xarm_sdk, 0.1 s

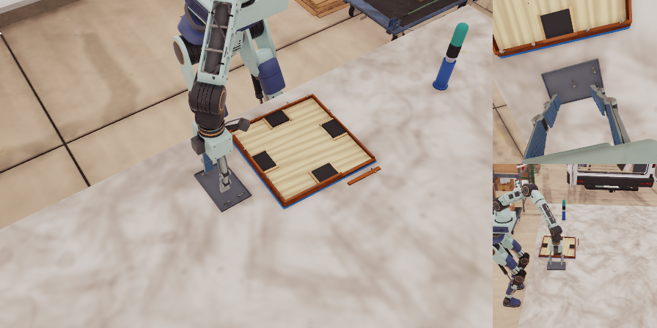R 493 -365 58, 0 0 -100, 100 -1 0, 70. Base. Camera 1214 -738 1099, -53 34 -78, 56 83 -1
arm.set_servo_cartesian([493.0, -364.6, 58.1, -179.9, -0.2, 89.7])
arm.set_gripper_position(428)
base.move(0.0, 0.0, 0.0)

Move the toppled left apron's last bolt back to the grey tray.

arm.set_servo_cartesian([493.4, -364.8, 62.7, -180.0, -0.2, 89.7])
arm.set_gripper_position(426)
